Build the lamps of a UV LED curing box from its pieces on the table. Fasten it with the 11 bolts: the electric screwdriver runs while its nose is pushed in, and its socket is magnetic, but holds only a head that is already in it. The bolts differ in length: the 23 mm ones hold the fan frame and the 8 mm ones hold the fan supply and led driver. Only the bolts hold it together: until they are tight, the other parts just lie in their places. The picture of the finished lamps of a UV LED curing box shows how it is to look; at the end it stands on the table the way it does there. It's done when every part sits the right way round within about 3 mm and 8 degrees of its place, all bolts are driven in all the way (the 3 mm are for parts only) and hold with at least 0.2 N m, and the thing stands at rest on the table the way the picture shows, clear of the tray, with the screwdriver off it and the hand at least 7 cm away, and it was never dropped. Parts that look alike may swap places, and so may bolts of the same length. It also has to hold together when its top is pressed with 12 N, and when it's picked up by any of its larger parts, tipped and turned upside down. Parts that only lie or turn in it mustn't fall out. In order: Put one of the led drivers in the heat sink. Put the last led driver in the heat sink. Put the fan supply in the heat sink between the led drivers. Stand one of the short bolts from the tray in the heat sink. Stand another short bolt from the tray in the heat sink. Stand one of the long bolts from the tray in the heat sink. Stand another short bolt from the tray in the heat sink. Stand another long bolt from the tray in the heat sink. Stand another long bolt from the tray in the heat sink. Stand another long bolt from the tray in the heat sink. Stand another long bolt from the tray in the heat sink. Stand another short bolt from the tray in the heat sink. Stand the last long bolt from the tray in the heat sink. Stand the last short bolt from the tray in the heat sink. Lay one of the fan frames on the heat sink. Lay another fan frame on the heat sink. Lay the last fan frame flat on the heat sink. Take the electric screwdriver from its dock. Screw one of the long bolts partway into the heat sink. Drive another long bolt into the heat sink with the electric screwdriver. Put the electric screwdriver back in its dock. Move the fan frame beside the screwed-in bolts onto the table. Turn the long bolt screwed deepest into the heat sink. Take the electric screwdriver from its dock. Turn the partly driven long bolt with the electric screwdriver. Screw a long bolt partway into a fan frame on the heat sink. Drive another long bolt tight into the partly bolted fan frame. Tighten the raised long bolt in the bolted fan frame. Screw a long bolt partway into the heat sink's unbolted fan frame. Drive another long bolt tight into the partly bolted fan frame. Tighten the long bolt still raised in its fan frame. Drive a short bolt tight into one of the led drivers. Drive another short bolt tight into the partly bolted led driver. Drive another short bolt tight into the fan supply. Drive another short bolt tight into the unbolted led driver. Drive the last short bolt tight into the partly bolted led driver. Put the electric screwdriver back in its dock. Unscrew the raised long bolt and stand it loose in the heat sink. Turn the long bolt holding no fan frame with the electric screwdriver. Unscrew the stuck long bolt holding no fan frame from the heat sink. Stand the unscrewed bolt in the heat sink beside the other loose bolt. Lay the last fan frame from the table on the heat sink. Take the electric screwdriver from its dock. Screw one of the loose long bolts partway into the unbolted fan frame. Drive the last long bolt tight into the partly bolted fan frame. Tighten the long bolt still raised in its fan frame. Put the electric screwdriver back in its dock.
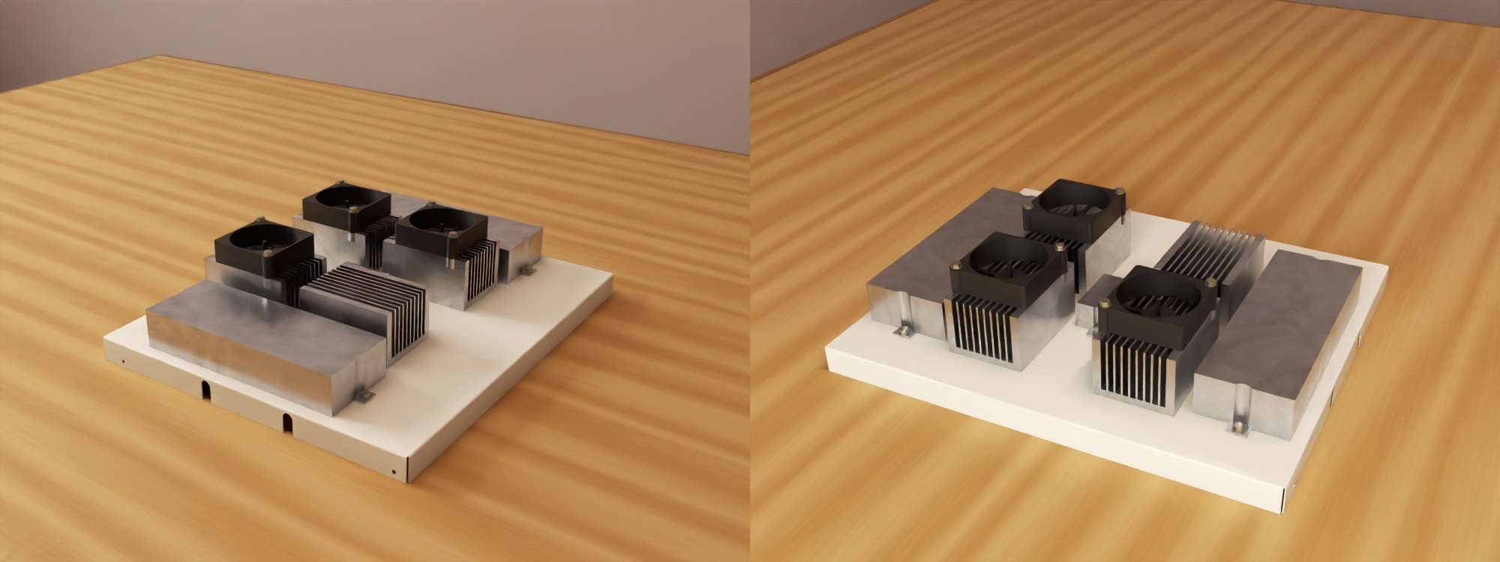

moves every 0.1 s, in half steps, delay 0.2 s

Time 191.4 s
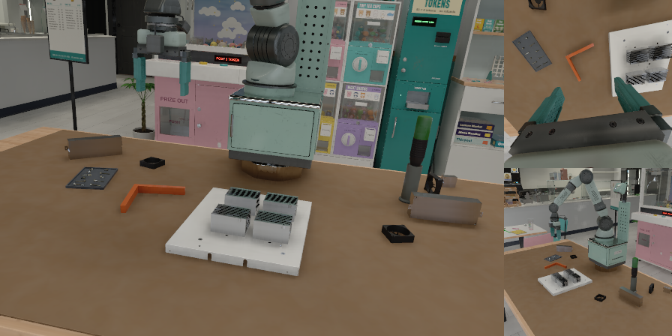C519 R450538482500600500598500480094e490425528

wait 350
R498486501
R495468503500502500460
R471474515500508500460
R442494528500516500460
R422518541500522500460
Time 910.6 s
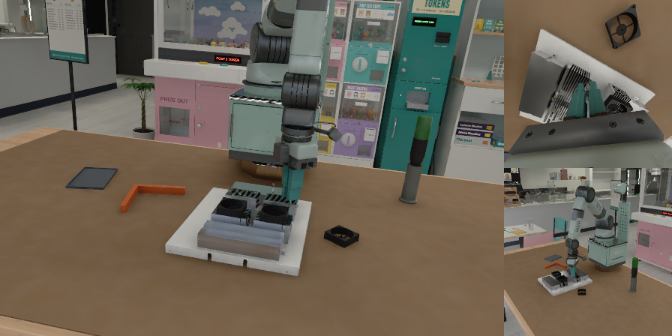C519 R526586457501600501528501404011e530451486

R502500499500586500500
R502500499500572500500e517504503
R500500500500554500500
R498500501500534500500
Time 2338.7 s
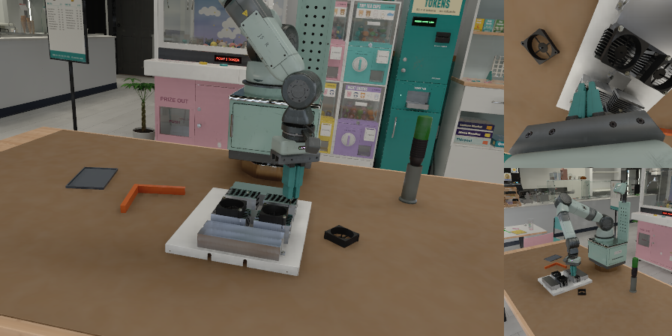C519 R526585457500600500409500458006e476467483

hold
hold
hold
R498498501
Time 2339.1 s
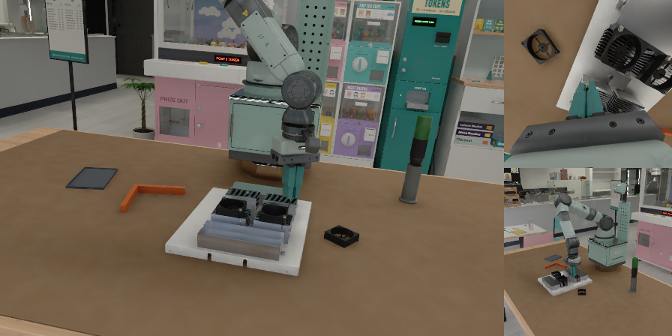C519 R526585457500600500409500458006e476467483

hold
R498496501
hold
hold
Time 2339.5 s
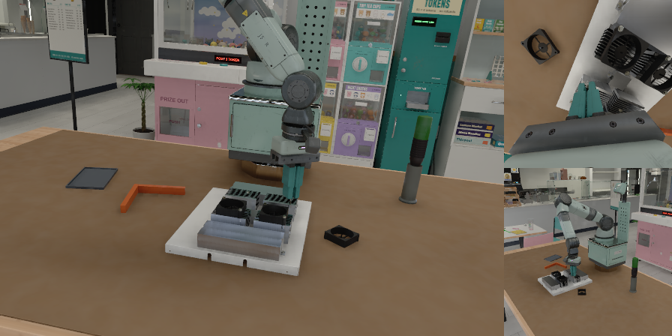C519 R526585457500600500409500458006e476467483

hold
hold
hold
hold
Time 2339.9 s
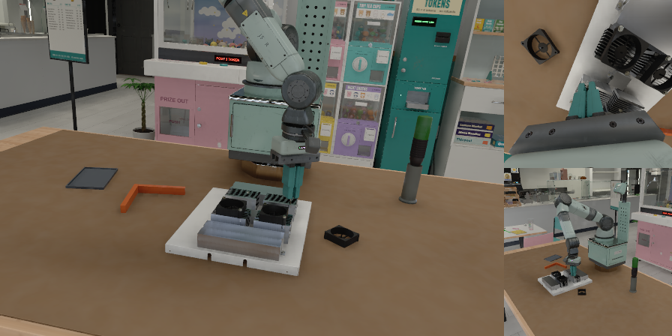C519 R526585457500600500409500458006e476467483

hold
hold
hold
hold
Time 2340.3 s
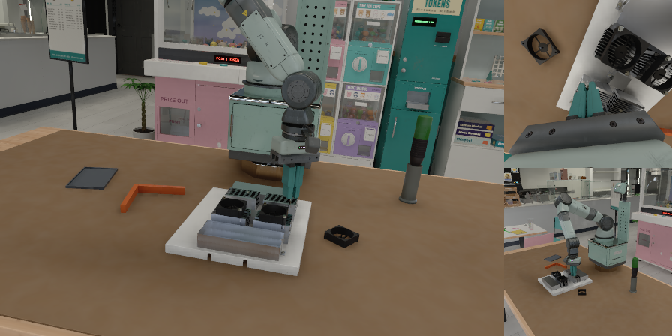C519 R526585457500600500409500458006e476467483

R498498501
R498500501500502500514
R498502501500502500505
hold
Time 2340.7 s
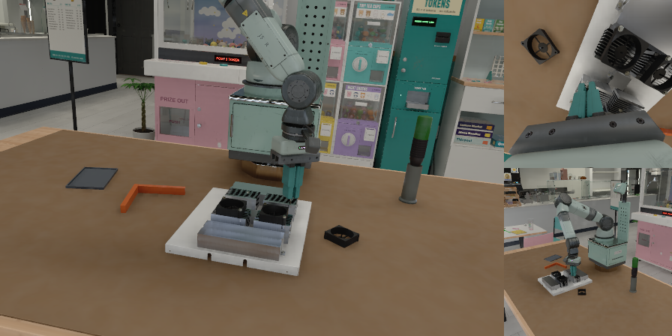C519 R526585457500600500409500458006e476467483

hold
hold
hold
R500500500501502502500
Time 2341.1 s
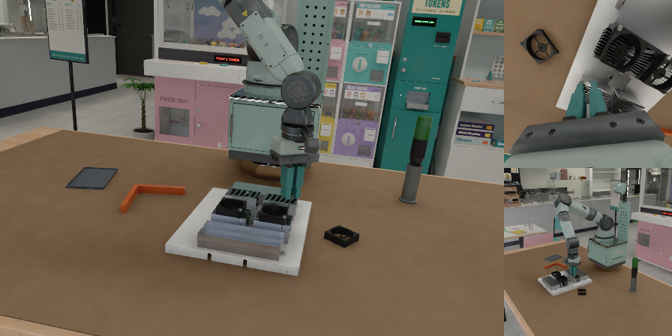C519 R526586457500600500409500459011e476467483

R500500500500514500500
R500500500500528500500
R500498500500546500500
R500498500500564500500
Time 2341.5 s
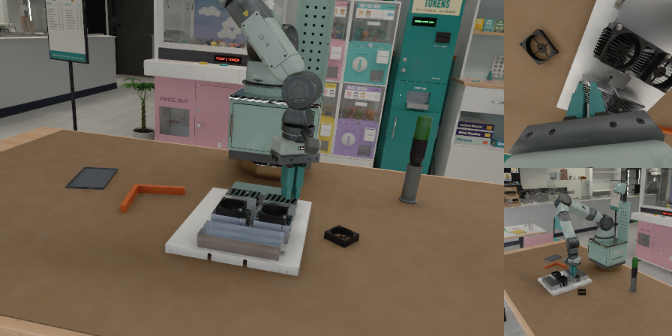C519 R526586457500600500406500465011e477467483

R500500500500582500500
R500500500500594500500e521486498
R500500500500600500500
R500498500500604500500
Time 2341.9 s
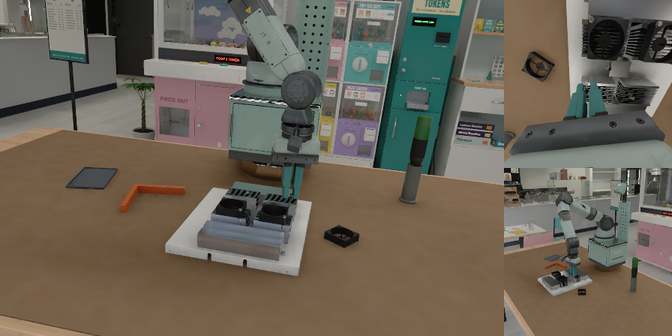C519 R526586457500600500401500513011e481464483

R500500500500602500500
R500500500500604500500
R500500500500604500500e529486500
R499500498500602500500
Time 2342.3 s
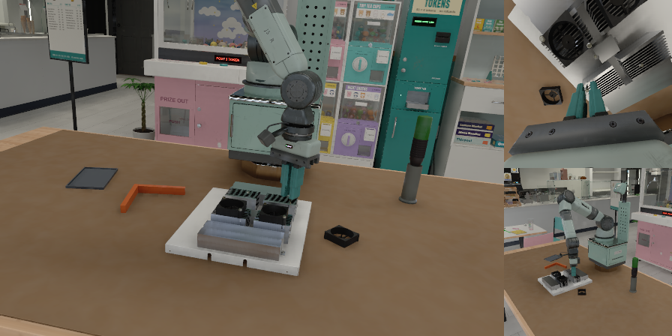C519 R526585457500600500436500577011e487460483

R500500500500604500500
R500500500500604500500
R500500500500604500500
R500500500502604499500
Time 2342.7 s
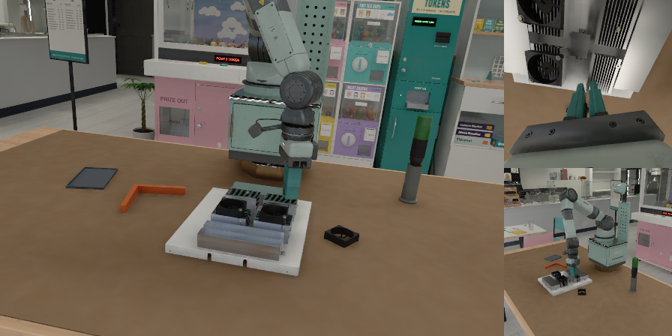C519 R526585457500600500503500600011e494456483

R500498500500604500500
R500500500500604500500
R500500500500604500500
R500500500500602500500
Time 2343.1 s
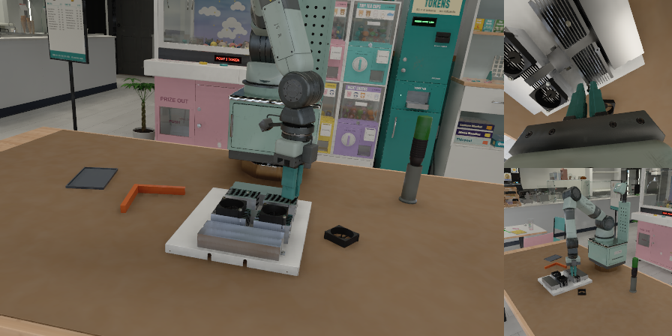C519 R526585457500600500570500571011e503453484

R500500500500602500500
R500500500500602500500
R500498500502604499500
R500498500500604500500e524496503
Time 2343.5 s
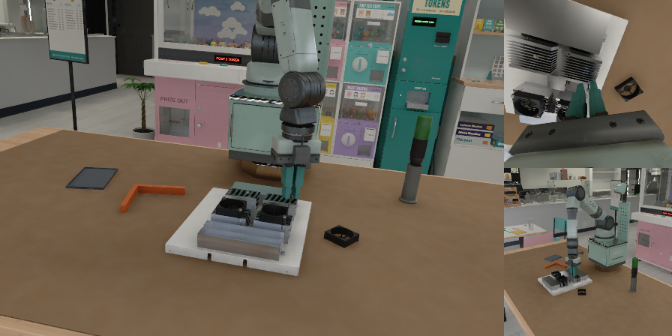C519 R526585457500600500600500506011e511451484

R500500500500604500500
R500502500500602500500
R500500500500602500500
R500500500500602500500
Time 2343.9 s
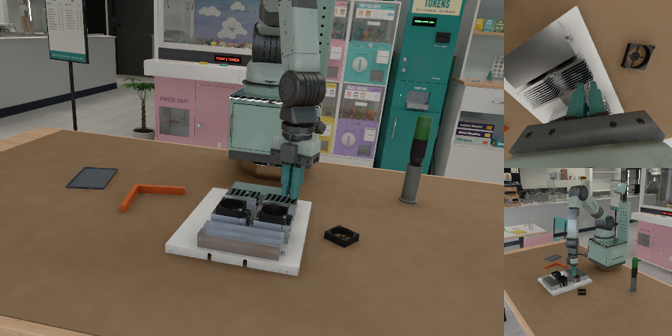C519 R526585457500600500577500436011e516450485

R501500502500604500500
R500500500500602500500
R500500500500602500500
R500500500500600500500
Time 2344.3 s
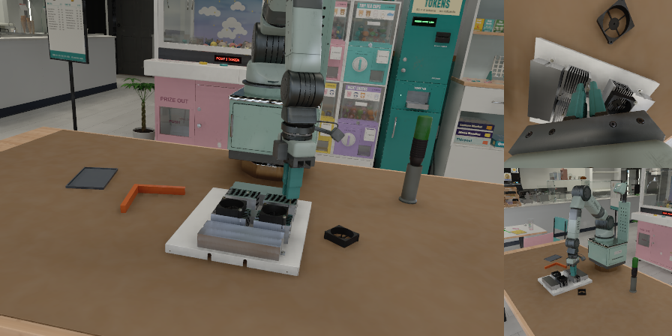C519 R526585457500600500513500401011e523450486

R498500501500602500500
R498500501500602500500
R500500500500588500500
R500500500500574500500
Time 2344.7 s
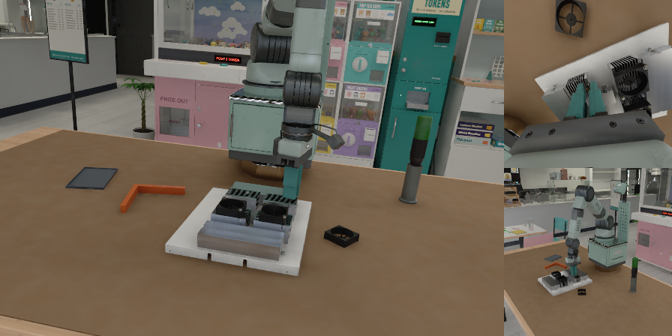C519 R526585457500600500443500418011e529450486

R500500500500564500500e517502503
R501500502500558500500
R500500500500536500500
R500500500500514500500
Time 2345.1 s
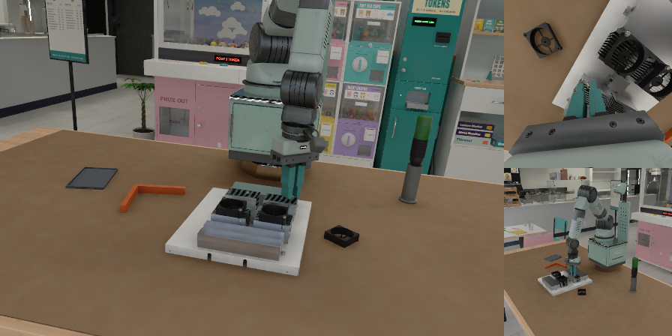C519 R526585457500600500409500458011e533451487

hold
hold
hold
hold
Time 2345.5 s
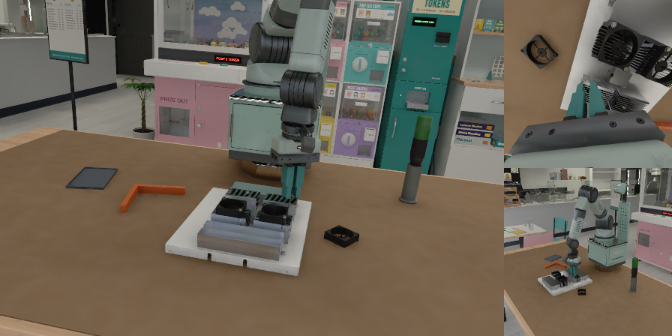C519 R526585457500600500405500468011e534451487

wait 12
R502502499
R502502499500500500489
hold
hold
hold
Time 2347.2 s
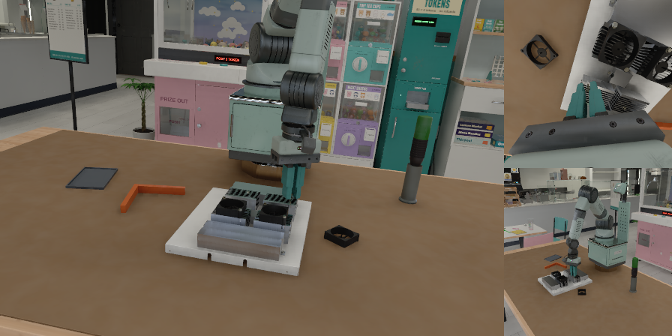C519 R526585457500600500405500468006e534451487

R500500500500492500500
R500500500500480500500
R500500500500462500500
R500500500500446500500
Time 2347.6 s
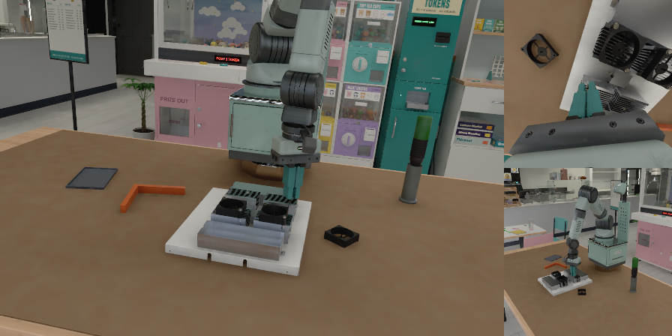C519 R526585457500600500407500462006e533451487

R500500500500428500500
R498500501500412500500
R498500501500400500500
R498500501500396500500
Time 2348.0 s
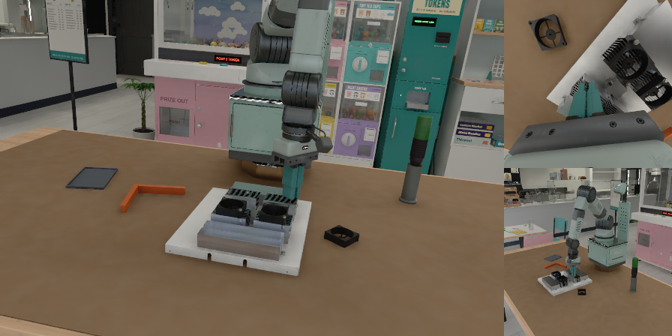C519 R526585457500600500436500423006e529451486

R498500501500396500500
R500500500500396500500e466498496
R500500500501398502500
R498500501501396502500
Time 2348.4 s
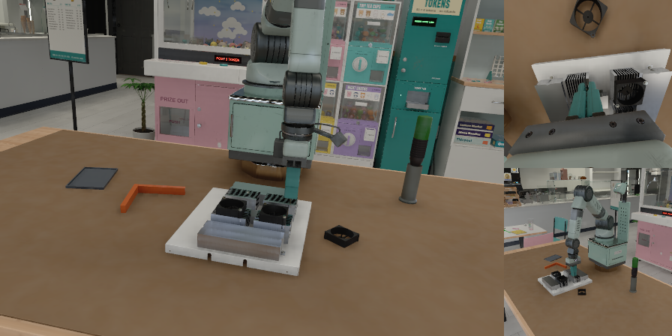C519 R526585457501600500505500400006e523450485

R498498501500396500500
R497498499500398500500
R499498498500396500500
R500498500500398500500
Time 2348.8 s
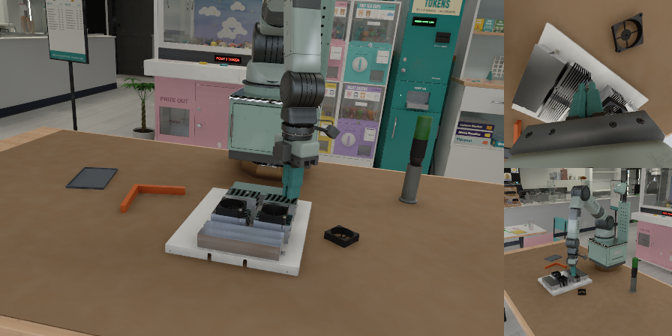C519 R526585457500600500571500430006e517450485

R500498500500400500500e462504497
R500500500500398500500
R500500500500398500500
R500500500500396500500
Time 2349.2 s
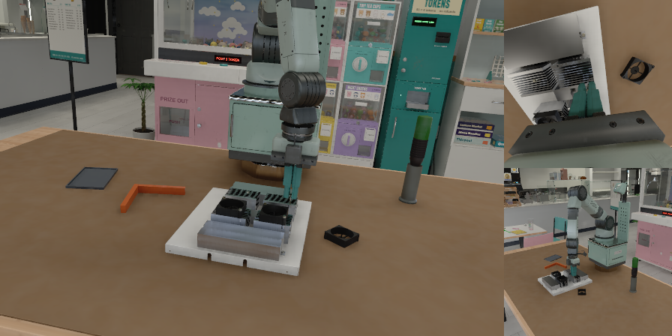C519 R526585457500600500600500496006e510451484

R500500500500398500500
R498500501500398500500
R498500501500400500500
R498502501501398502500
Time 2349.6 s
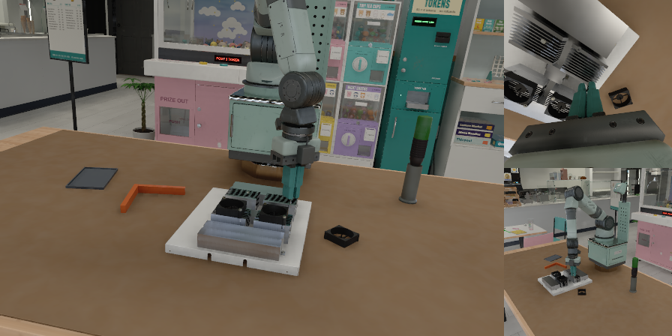C519 R526585456500600500576500565006e503453483

R498502501501396502500e453520496
R498502501501396502500
R498502501500396500500
R498502501500398500500
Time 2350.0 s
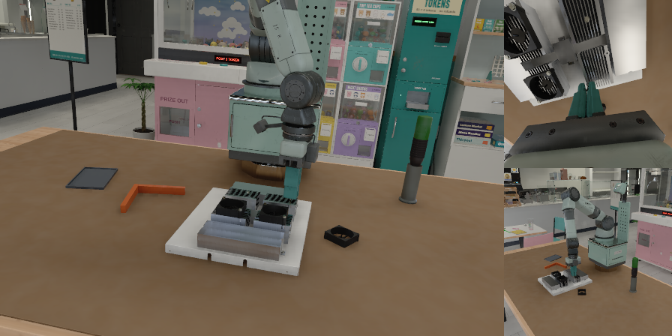C519 R526585456500600500513500599006e494457483

R498502501500396500500
R497500502501398502500
R498500501501396502500
R498502501500398500500e468522500
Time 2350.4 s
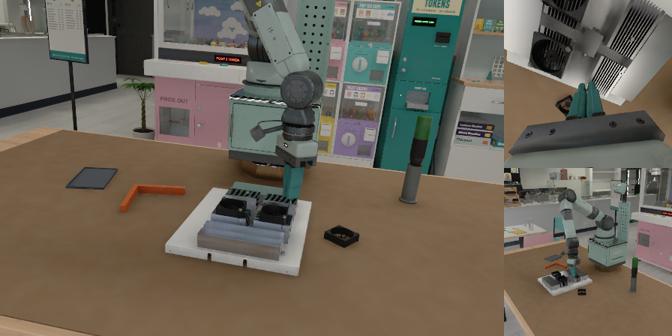C519 R526585457500600500442500582006e486460483

R500502500500398500500
R500502500500398500500
R500502500500404500500
R500502500500418500500e477518501
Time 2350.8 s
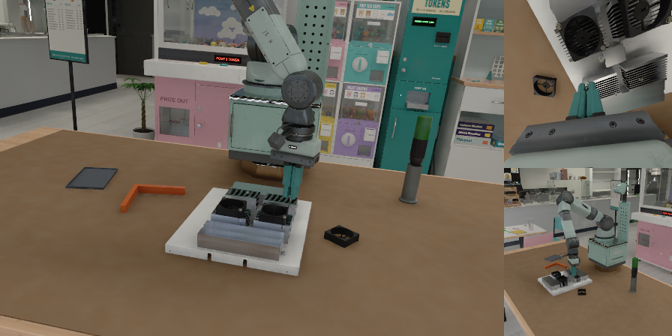C519 R526585457499600500403499522006e481464483

R500502500500428500500
R500502500500436500500
R500502500500452500500
R500502500500476500500
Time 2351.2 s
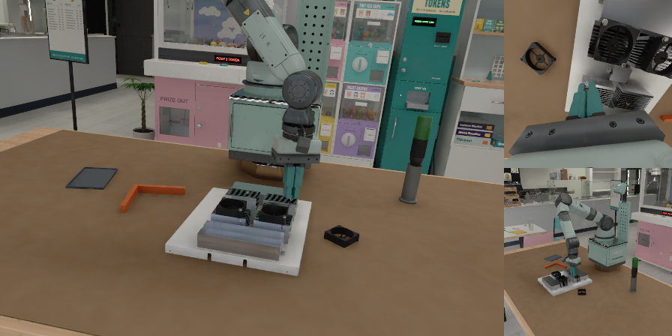C519 R526585456499600500405499469006e477467483

hold
hold
hold
hold
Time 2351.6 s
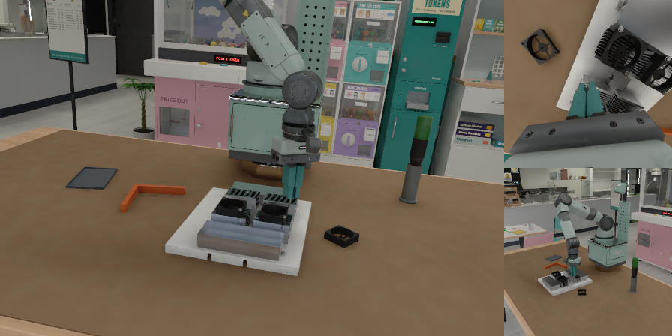C519 R526585456499600500409499458006e476467483

hold
hold
hold
hold
hold
R498500501
R498498501
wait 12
R500500500500502500514
R500502500500502500505
hold
hold
hold
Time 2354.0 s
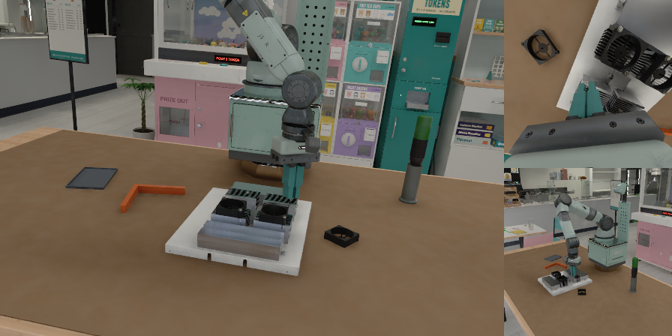C519 R526585456500600500409500459017e476467483

hold
hold
R500500500500512500500
R500500500500526500500
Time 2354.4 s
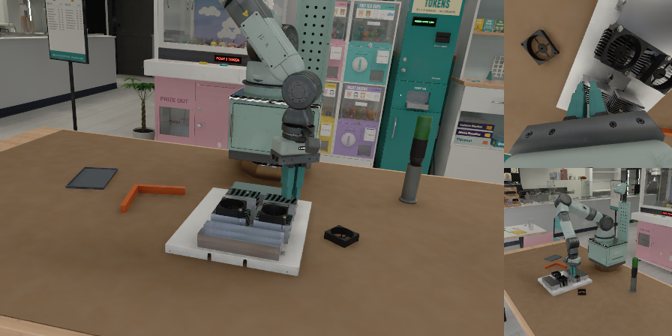C519 R526586456500600500409500459011e476467483

R500498500500546500500
R498498501500562500500
R498500501500580500500e514490500
R500500500500592500500
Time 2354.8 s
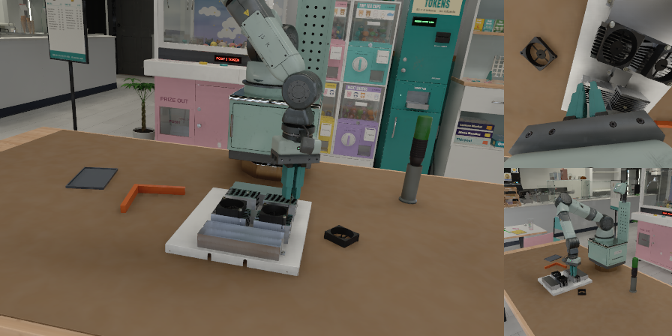C519 R526585456500600500402500482011e478465483

R500500500500600500500
R500500500500602500500
R500500500500604500500
R500500500500606500500e526484499
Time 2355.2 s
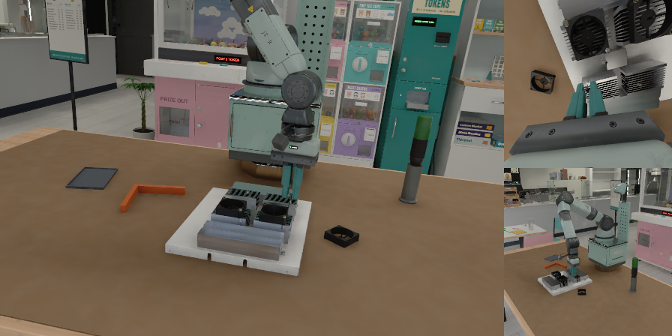C519 R526585456499600500411500546011e483462483

R500500500500604500500
R500500500502602499500
R500498500500604500500
R500498500500602500500
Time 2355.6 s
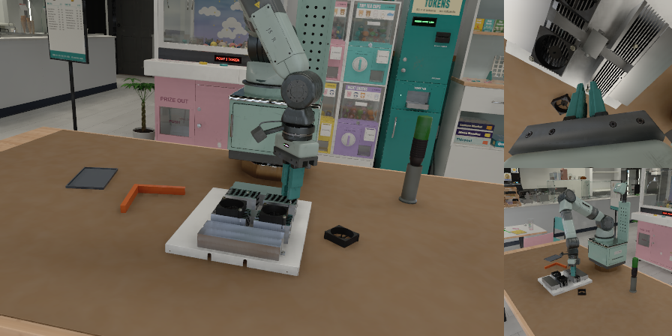C519 R526586457499600500466500594011e489459483

R501500502500602500500
R500500500500604500500
R500500500500604500500
R500500500500604500500
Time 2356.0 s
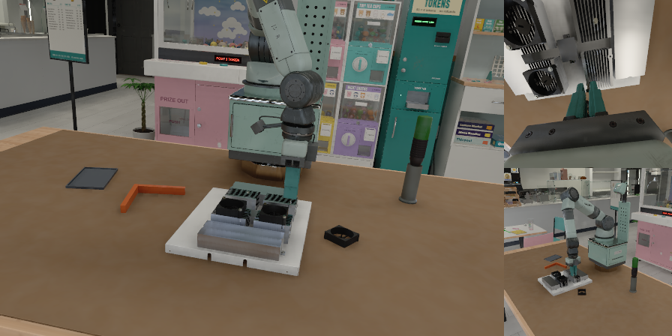C519 R526585457500600500537500593011e498455483

R500500500500602500500
R502500499500604500500
R500500500500604500500
R500500500500602500500e526494502
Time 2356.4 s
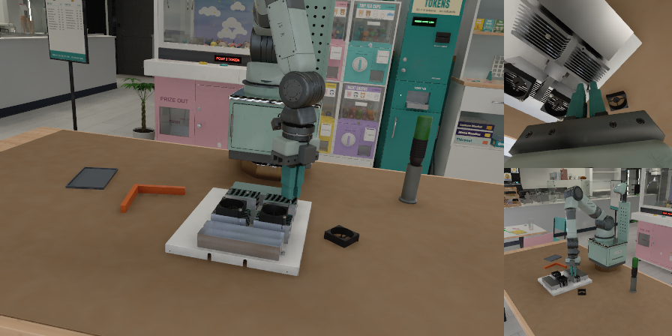C519 R526585456500600500591500542011e507452484

R500500500500602500500
R500500500500604500500
R500500500500602500500
R500500500500602500500
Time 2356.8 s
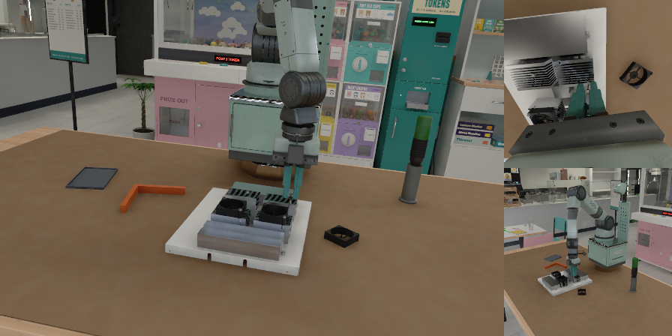C519 R526585457500600500595500470011e513451484

R500500500500604500500
R500500500500602500500
R500500500500600500500
R502500499500600500500
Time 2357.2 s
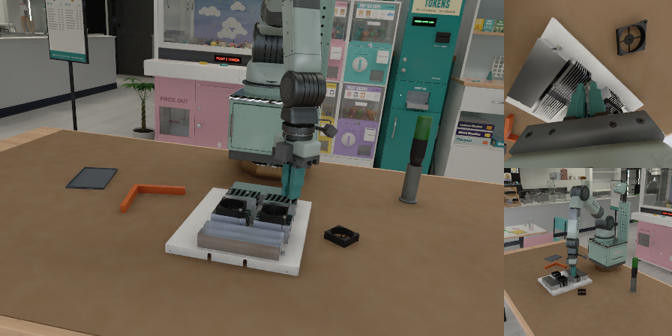C519 R526585457500600500550500413011e519450485

R502500499500602500500
R500500500500602500500
R500502500500602500500
R500502500500600500500
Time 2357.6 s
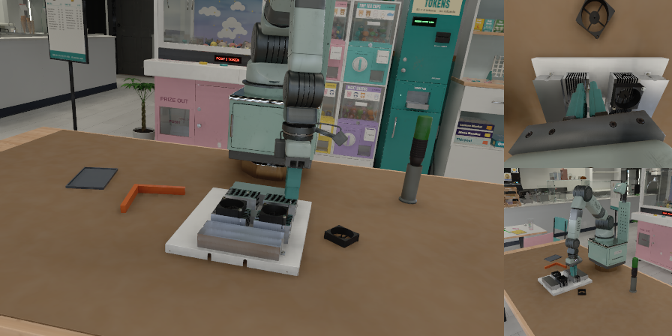C519 R526585456500600500479500402011e526450486

R500502500498590501500
R498500501498576501500
R499500503500566500500e514500503
R500500500500558500500
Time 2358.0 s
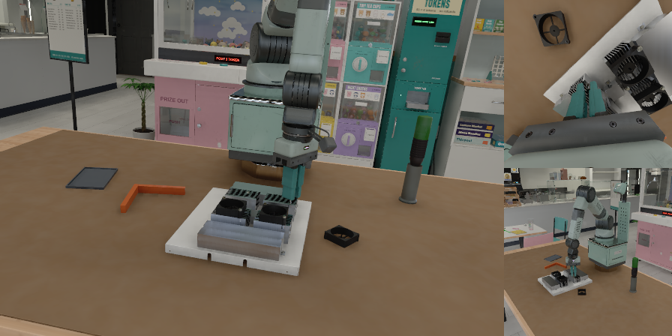C519 R526586456500600500422500437011e532451486

R500500500500540500500
hold
hold
hold
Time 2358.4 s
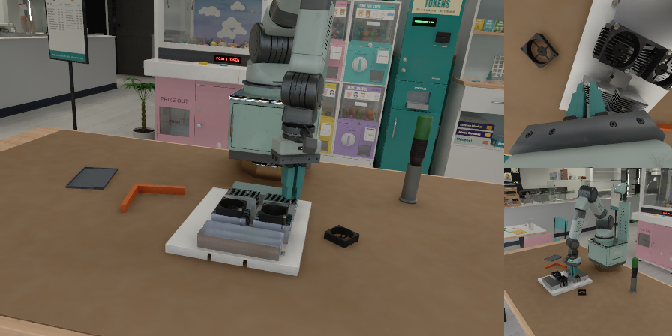C519 R526586456500600500405500468011e533451487

hold
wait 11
R500500500500500500489
hold
hold
